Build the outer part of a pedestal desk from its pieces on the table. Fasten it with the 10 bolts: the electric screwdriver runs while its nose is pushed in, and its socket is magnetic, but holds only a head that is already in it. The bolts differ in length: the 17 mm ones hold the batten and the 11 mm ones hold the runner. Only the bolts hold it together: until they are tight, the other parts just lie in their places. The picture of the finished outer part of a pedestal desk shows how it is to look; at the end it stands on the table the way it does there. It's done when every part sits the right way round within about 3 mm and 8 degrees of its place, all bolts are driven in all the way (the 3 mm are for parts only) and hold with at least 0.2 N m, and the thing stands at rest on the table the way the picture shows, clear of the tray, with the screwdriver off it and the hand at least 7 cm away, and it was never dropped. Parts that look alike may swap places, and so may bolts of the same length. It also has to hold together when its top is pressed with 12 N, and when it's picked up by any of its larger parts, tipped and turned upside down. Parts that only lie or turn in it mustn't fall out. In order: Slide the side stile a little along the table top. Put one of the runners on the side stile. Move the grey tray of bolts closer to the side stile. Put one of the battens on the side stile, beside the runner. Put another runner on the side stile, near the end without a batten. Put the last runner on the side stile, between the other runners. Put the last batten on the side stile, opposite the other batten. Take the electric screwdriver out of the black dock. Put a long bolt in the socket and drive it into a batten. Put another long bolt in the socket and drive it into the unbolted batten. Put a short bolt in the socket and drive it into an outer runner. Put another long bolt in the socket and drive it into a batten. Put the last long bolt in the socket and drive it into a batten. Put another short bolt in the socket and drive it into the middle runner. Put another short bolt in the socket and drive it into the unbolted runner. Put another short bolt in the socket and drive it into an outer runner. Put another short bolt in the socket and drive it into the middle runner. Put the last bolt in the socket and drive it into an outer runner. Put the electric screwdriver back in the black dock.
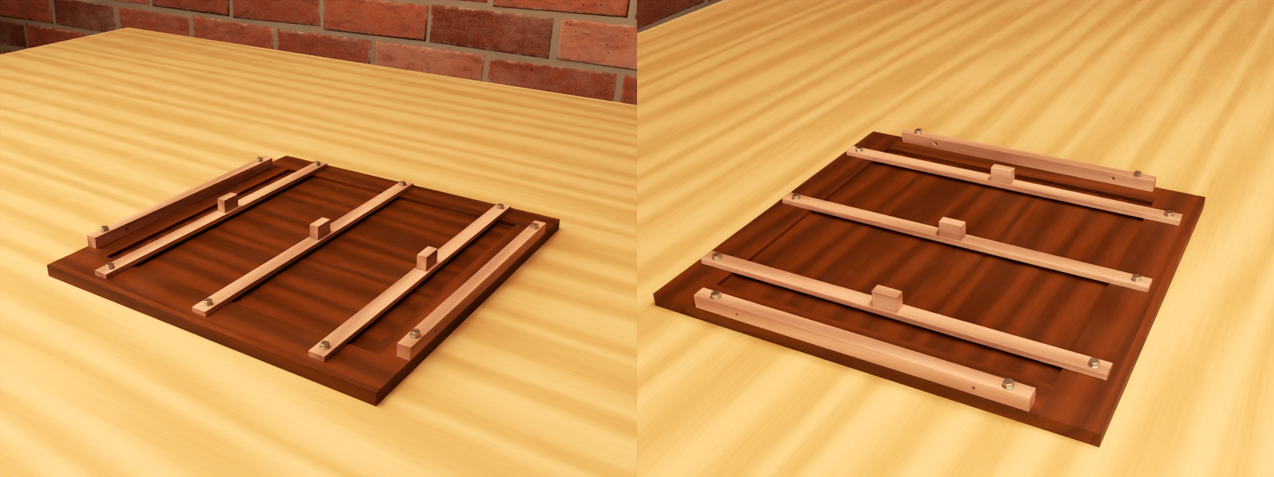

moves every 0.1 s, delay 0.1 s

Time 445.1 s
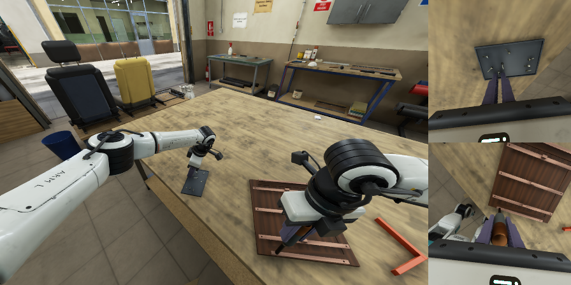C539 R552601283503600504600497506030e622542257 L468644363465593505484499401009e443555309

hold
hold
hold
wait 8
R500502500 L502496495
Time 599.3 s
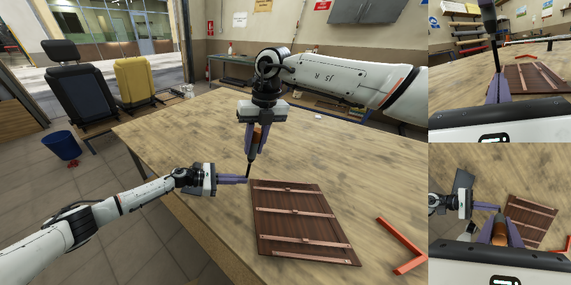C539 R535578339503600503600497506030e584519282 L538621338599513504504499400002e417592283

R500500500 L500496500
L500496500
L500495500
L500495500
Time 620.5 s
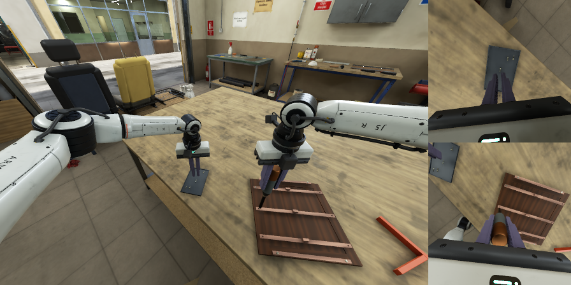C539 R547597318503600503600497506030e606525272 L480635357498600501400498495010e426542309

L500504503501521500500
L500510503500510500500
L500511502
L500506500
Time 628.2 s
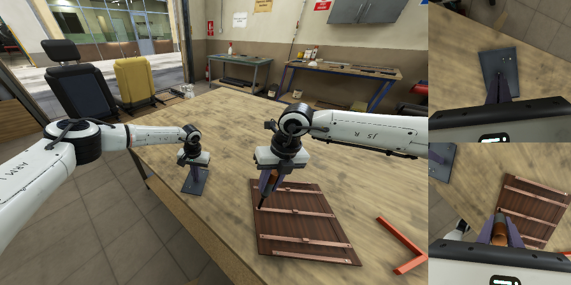C539 R547602319502600505600497506030e606528273 L480644356499600502402498520002e427547309

L502498499
L505491498
L510487497500495497500
L516489495500488491500e490493499
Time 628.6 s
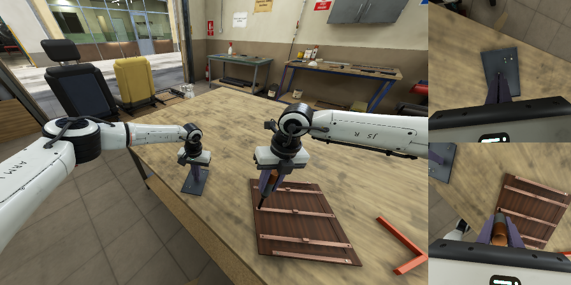C539 R547602319502600504600497506030e606528273 L482642355499600502402499519002e427546309

L519492495499483486500
L519493495497479482500
R500505498 L519495495495477480500
L520495495494477480500
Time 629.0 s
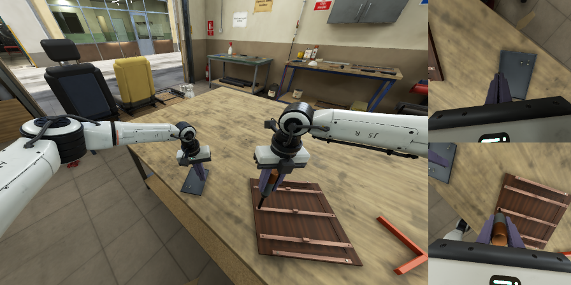C539 R547602319502600504600497506030e606528273 L490638353521598502403521490002e420545308

L522495493492477480500
L524494493491478480500
R500506499 L524494494490479480500
L524495493488480480500
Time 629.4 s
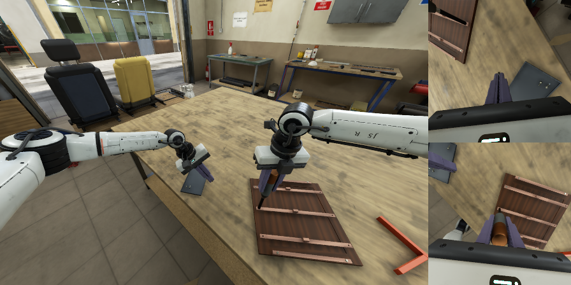C539 R547602319503600505600497506030e606528273 L501635350549587503423545455002e410550303

L523495492486481480500
L523494492485482480500
R501506498 L523493492484483479500
L523493493483485479500
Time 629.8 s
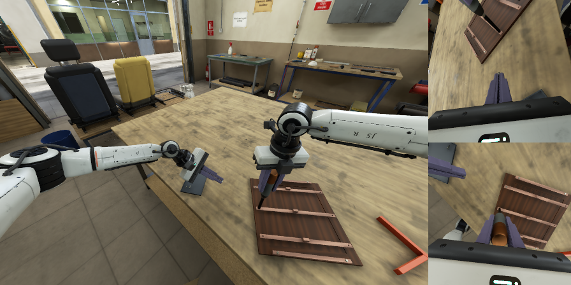C539 R547602319503600504600497506030e606528273 L510633346569572504451551429002e406559299

L523493493481487480500
R501506499 L523493494480488480500
L522492494480489479500
R500506499 L522492493479490479500
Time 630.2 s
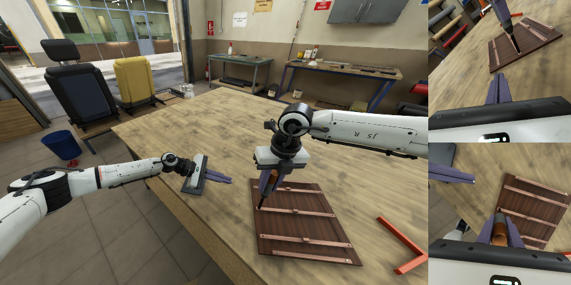C539 R547602319502600504600497506030e606528273 L522629342589545503486534407002e406572293

L522493493478492479500
L521492493478494479500
R501507499 L518493496484496485500
L514495498492498493500
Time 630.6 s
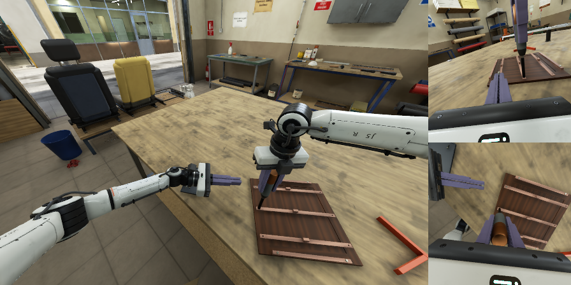C539 R547602319503600504600497506030e606528273 L533625338599516504503503400002e412587286

L511497499
L509499500
L506499500
R501507498 Le502496502
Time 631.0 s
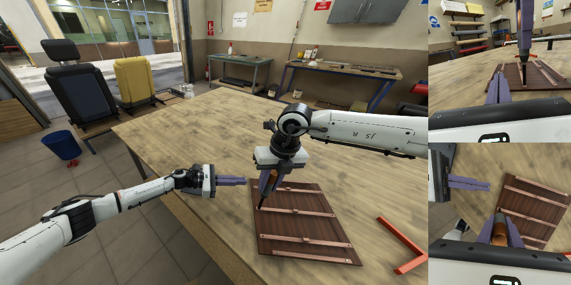C539 R547603319503600504600497507030e606528273 L537623338599513504504499400002e416590286

hold
hold
hold
hold
hold
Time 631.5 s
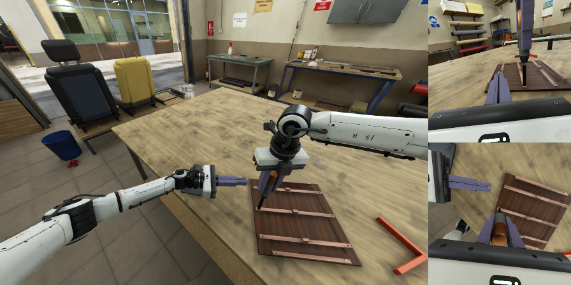C539 R547603319503600505600497506030e606529273 L537624338599513504504499400002e417589286

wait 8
R501505499
R501502499500500500500
R501499500
R501498501
R503500503497500502500
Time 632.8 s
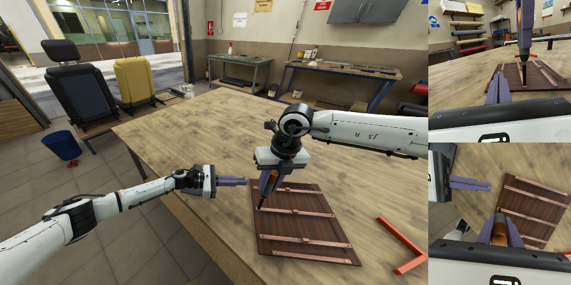C539 R547602319502600505600498506030e606528273 L537624338599513504504499400002e416589286

R507501506495500505500
R510501507493500508500
R511502509492500509500
R511503509491500509500
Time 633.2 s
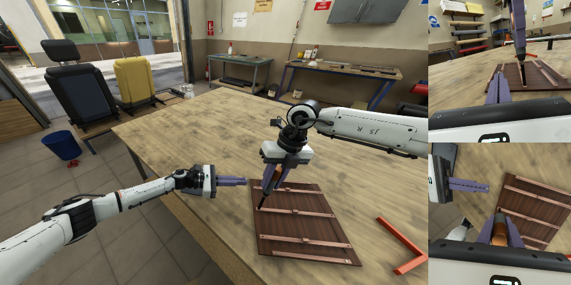C539 R551603322492600496599508506030e607531272 L537624338599513504504499400002e416589286

R511503509491500509500
R510503509492500510500
R510504509492500509500
R509503509493500508500
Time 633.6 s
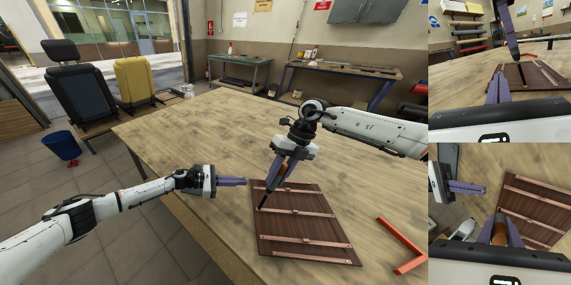C539 R556604327477596482597524504030e606537273 L537624338599513504504499400002e416589286

R507502507494500506500
R504499505497500504500 L500500500
R502496503499500502500
R501492501
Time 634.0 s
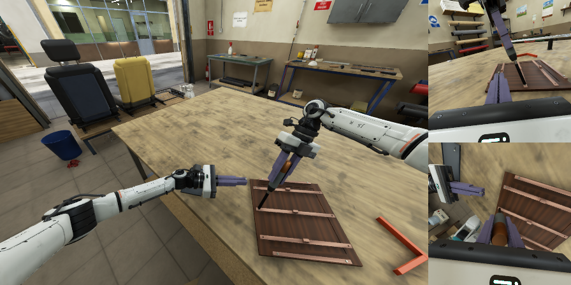C539 R559605330469592475594533502030e602540276 L537624338599513504504499400002e416589286

R501488500
R499486500
R496484501
R489478504502500497500
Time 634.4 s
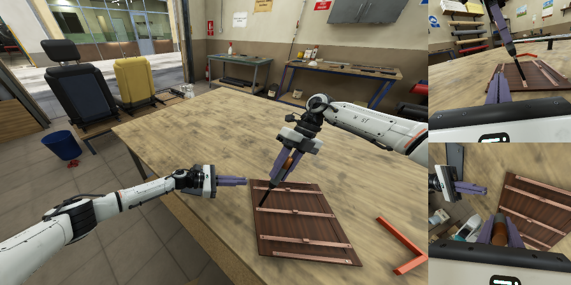C539 R559600330469592475594533502030e602539276 L537624338599513504504499400002e416589286

R482473508506500492500
R476470510510500489500
R472470512511500487500
R470470513511500487500
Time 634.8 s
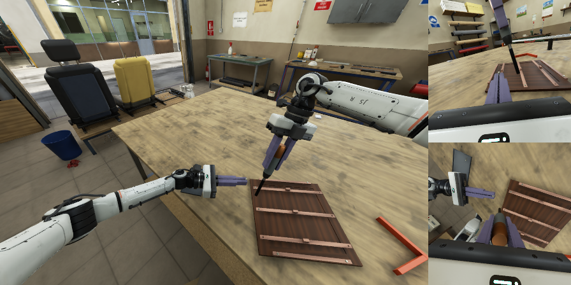C539 R551590332479596483597522505030e599530277 L537624338599513504504499400002e416589286

R469471513511500488500
R473477512510500489500
R479485509508500491500
R489495505505500495500
